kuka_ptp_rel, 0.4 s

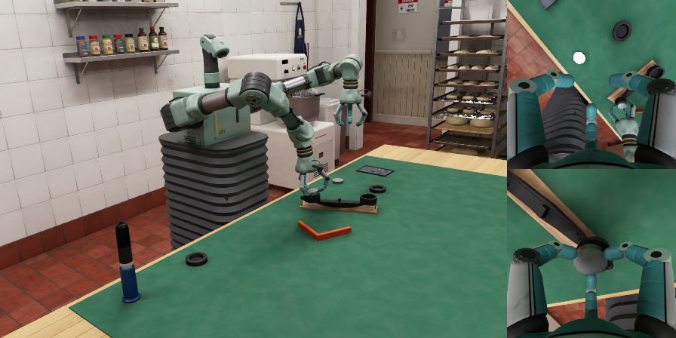R joints 111 -6 -131 99 -96 49 49, 456 73 63, 15 8 -99, -79 -59 -17, 43, tips 0 -30 133, 25 14 132, -26 14 132. L joints 117 63 -101 104 -119 125 -3, 444 376 270, 0 -1 -100, 100 0 0, 56, tips 0 36 137, 31 -18 137, -31 -18 138. Torso joints 305. Base. Camera 1351 -1278 671, -63 72 -30, 76 65 -5

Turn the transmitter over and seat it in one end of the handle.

R: PTP_REL {A1 0.15, A2 0.19, A3 -0.24, A4 1.06, A5 -0.79, A6 -0.42, A7 1.29}
R: GRIP(28.7)
L: GRIP(56.8)
